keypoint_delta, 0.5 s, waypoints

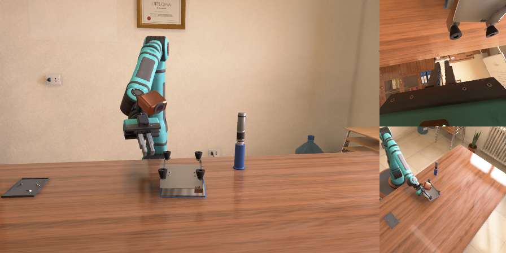R -120 267 906, 31 54 -78, 93 -1 37, 11. Base. Camera 418, 0 21 98, 100 -2 0

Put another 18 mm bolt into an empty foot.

R483459461415564560420564534 B500500500
